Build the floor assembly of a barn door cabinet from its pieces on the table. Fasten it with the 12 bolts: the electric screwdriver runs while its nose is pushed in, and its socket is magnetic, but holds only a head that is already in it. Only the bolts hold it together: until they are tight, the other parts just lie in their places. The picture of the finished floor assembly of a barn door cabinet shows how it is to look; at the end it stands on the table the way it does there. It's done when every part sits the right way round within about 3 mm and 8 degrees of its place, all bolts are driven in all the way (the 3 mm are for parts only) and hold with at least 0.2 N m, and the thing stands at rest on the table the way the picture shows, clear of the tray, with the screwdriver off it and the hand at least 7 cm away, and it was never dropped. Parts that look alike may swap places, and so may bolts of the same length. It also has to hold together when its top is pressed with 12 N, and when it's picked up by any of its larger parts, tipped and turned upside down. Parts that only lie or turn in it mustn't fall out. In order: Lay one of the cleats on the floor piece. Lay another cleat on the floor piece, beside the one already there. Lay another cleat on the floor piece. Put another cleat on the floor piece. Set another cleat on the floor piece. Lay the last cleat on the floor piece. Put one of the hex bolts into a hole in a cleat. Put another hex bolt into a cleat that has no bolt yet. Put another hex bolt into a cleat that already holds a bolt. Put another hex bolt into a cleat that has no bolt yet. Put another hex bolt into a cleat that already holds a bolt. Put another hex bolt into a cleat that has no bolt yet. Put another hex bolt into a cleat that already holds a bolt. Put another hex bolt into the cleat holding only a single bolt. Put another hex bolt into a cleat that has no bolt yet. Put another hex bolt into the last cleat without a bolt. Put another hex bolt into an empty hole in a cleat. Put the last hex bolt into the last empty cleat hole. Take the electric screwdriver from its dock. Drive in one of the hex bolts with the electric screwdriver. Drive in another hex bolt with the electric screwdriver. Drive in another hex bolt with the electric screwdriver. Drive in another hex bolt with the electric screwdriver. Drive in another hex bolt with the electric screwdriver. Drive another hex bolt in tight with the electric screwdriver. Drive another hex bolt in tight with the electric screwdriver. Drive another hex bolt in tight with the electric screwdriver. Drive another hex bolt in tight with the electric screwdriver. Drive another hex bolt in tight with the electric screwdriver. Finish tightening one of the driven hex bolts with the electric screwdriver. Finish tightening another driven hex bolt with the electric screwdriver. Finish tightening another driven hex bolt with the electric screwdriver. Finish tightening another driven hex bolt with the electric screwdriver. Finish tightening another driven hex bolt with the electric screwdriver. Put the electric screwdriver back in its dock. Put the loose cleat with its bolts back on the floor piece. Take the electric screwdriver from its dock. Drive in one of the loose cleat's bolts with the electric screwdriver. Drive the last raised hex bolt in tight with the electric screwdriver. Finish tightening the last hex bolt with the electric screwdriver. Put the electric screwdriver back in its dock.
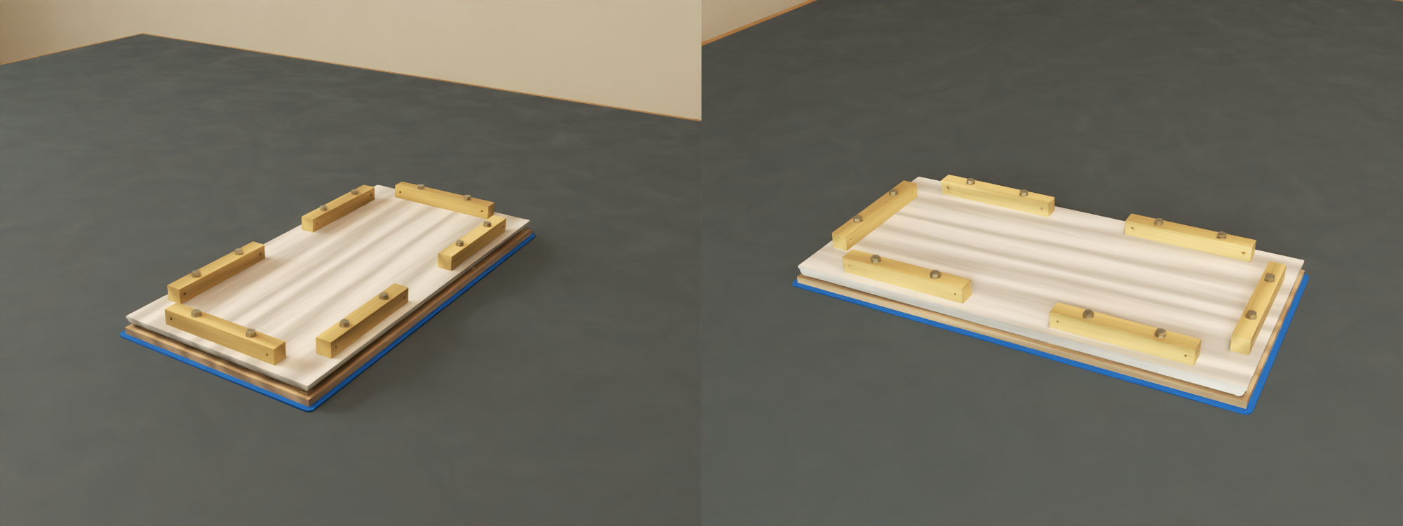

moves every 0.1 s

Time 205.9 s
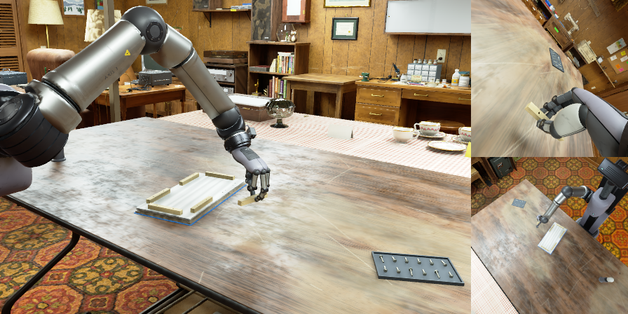C516 R511590502500600499568500426007t512528604i521547606m505548605r492536547e454497477

R476499565500489500500e487516527
R477500565500488500500t503512496
R477501566501488500500
R477503565501487501500
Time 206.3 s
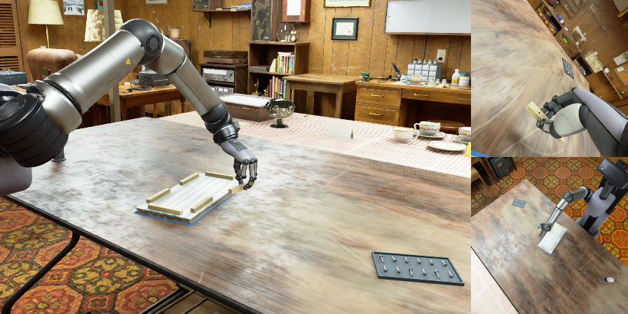C516 R505590523500600499577500436007t513528604i520547606m505548605r492536547e450503485

R477505564501486500500t502512496e487527527
R478507559500484500500
R480509553500483500500
R484509540500484500500
